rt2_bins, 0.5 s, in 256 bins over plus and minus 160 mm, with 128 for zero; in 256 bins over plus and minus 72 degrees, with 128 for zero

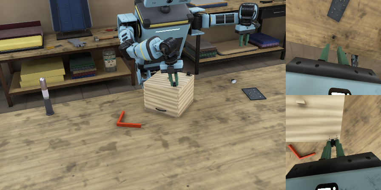R 664 -157 968, 3 15 -99, 51 85 14, 16. L 443 396 1041, 0 0 -100, 1 -100 0, 27. Base. Camera 1904 -674 1622, -85 23 -47, 29 96 -5

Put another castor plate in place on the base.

0 105 147 145 96 92 127 254 128 128 128 128 128 128 193 128 128 128
